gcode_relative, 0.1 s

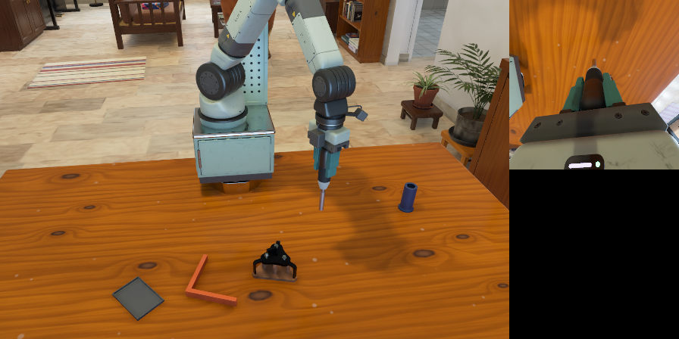R 371 213 267, 0 0 -100, 88 47 0, 33. Camera 1198 -45 817, -83 8 -55, 10 99 -1

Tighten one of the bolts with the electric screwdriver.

G91 G1 X8.9 Y-19.8 Z-4.8 A0.0 B0.0 C0.0 S0.0
